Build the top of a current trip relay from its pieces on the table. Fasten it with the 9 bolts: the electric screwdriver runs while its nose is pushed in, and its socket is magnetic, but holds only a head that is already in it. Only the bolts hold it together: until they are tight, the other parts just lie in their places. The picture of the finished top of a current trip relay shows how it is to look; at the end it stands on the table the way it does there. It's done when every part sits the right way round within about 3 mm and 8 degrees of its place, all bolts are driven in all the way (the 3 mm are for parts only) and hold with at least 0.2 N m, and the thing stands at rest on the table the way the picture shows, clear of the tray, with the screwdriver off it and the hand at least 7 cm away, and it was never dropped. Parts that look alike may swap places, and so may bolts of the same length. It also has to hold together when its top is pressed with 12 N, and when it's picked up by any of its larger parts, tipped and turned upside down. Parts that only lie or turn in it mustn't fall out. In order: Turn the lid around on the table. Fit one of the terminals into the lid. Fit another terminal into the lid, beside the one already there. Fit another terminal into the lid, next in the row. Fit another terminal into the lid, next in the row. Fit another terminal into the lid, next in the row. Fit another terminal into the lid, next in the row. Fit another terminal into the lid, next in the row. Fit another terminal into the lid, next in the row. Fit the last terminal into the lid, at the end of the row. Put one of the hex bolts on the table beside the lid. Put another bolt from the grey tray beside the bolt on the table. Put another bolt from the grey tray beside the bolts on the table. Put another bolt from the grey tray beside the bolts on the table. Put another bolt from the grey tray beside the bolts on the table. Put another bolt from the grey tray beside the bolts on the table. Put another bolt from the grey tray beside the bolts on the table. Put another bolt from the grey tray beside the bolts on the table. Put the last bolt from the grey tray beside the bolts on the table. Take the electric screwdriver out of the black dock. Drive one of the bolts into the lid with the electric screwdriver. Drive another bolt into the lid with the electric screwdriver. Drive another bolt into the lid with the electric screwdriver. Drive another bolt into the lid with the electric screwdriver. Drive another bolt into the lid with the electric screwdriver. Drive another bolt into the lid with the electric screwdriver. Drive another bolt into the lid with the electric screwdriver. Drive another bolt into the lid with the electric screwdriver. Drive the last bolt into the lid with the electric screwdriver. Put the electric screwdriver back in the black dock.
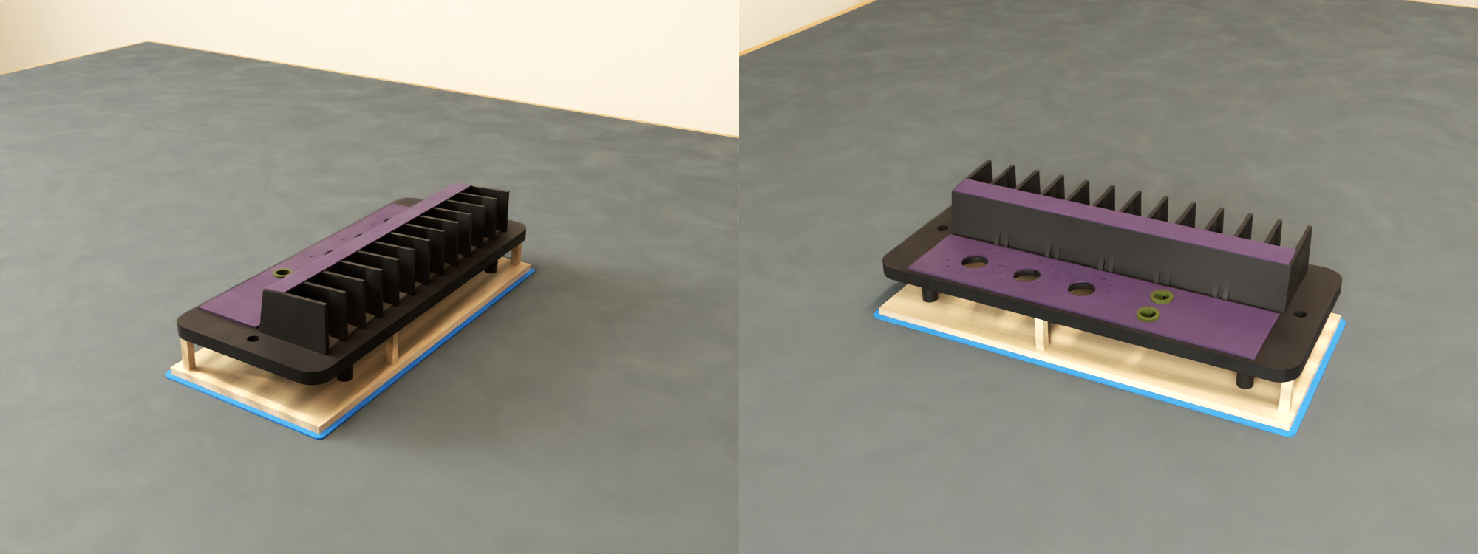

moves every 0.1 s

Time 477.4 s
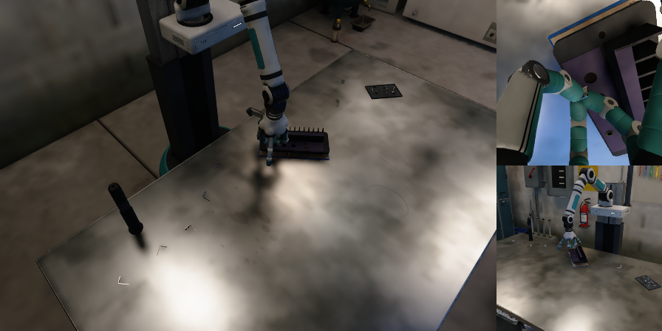C549 R522724472501600509599498514000t500493632i601468638m505507634r494506633l399467638e487578514

R498516497501498500500
R499517498500498500500
R499513499
R499507499
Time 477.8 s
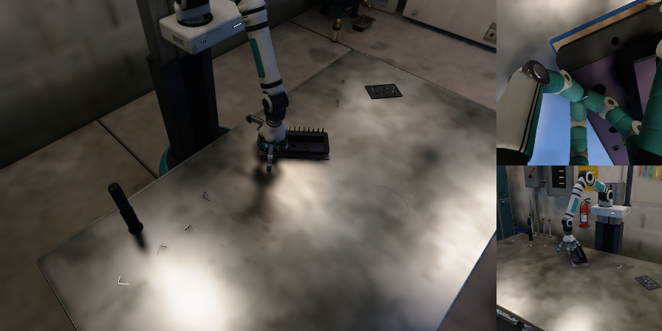C549 R522731471500600509599498517000t500493632i601468638m505507634r494506633l399467638e489584512

hold
R499501500
hold
hold
